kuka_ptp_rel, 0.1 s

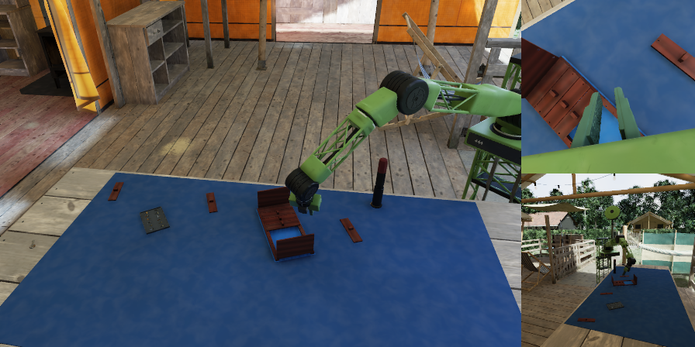R joints 12 69 61 -21 72 -34, 987 -276 80, -39 -26 -88, -54 84 -1, 22. Torso joints 727. Base. Camera 1842 623 1097, -48 -68 -56, -80 59 -3

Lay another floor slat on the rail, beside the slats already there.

PTP_REL {A1 0.18, A2 -1.51, A3 3.55, A4 2.72, A5 -3.21, A6 3.61}
